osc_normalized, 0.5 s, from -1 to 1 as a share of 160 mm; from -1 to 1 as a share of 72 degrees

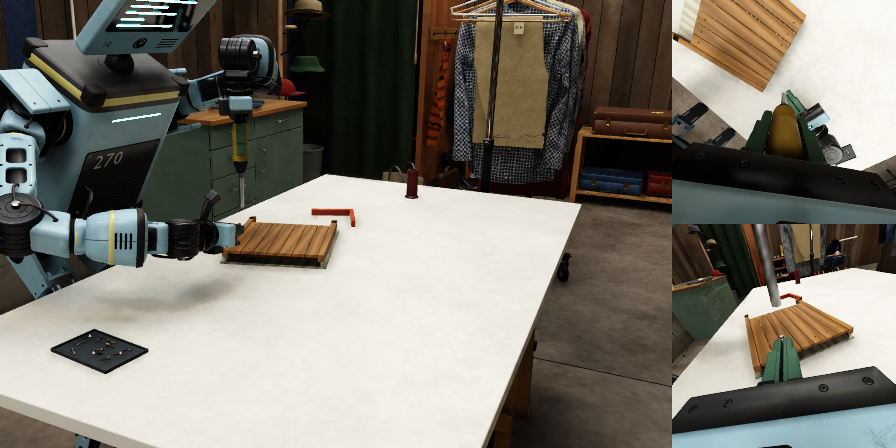R 507 -56 872, -3 98 -18, 100 4 5, 2. L 508 -36 1060, 0 0 -100, 64 -77 0, 34. Base. Camera 1361 -1259 1328, -43 86 -29, 89 45 2

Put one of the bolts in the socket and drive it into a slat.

[-0.005, 0.038, 0.000, 0.015, 0.027, -0.005, 1.00, 0.000, 0.000, 0.000, 0.000, 0.000, 0.000, 0.55, 0.000, 0.000, 0.000]
